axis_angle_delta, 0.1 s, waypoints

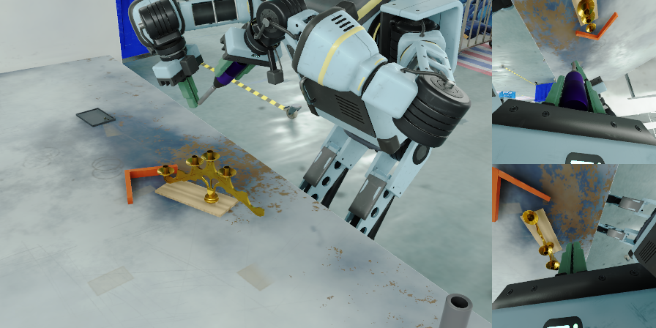R 465 -37 965, -30 10 -95, -89 -38 25, 2. L 441 87 1070, 11 -71 -70, 95 -12 28, 36. Base. Camera 1000 1012 1442, -48 -73 -48, -84 54 1

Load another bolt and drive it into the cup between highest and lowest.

right position: 0.0 0.1 0.2; rotation: 0.98 0.21 -0.01 0.5; gripper: 0.0
left position: 0.1 -0.1 -0.1; rotation: 0.10 -0.71 -0.70 8.8; gripper: 0.0
base: 0.0 0.0 0.0
